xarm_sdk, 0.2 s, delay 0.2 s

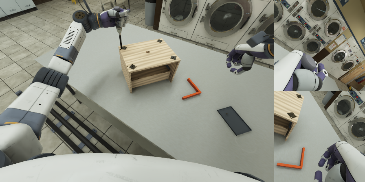R 478 -335 286, -3 -1 -100, 100 4 -3, 2, tips 18 34 106, 18 60 108, 7 43 74, -10 40 66, -22 39 59. L 691 87 377, -37 -93 -2, -93 37 -5, 0, tips 34 -65 102, 20 -40 66, 5 -39 66, -9 -35 61, -22 -33 59. Base. Camera 122 6 596, 58 5 -81, 8 -100 0
right.set_servo_cartesian([477.6, -334.6, 286.1, -178.3, 0.6, 92.5])
right.set_gripper_position(21)
right.move_thumb(17.5, 34.2, 106.3)
right.move_index(18.2, 59.9, 108.2)
right.move_middle(6.5, 43.3, 73.8)
right.move_ring(-9.5, 39.9, 65.8)
right.move_little(-21.5, 39.4, 59.0)
left.set_servo_cartesian([690.7, 86.7, 376.9, -113.2, -87.0, -178.8])
left.set_gripper_position(0)
left.move_thumb(34.3, -65.1, 102.1)
left.move_index(20.1, -40.4, 65.6)
left.move_middle(5.4, -39.2, 65.6)
left.move_ring(-9.1, -34.5, 61.5)
left.move_little(-21.9, -32.9, 58.7)
base.move(0.0, 0.0, 0.0)

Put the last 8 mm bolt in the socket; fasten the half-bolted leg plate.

right.set_servo_cartesian([471.9, -355.3, 246.7, -169.6, 1.8, 106.2])
right.move_index(18.1, 59.8, 108.2)
right.move_middle(5.7, 43.2, 73.7)
right.move_ring(-9.6, 40.7, 65.3)
right.move_little(-21.1, 39.7, 58.2)
left.set_servo_cartesian([691.4, 87.6, 411.8, -101.3, -87.2, -190.1])
left.move_thumb(34.2, -68.1, 100.1)
left.move_index(21.0, -47.2, 56.5)
left.move_middle(5.7, -46.1, 56.6)
left.move_ring(-9.9, -44.4, 53.5)
left.move_little(-21.2, -40.7, 49.3)
base.move(0.0, 0.2, 0.0)
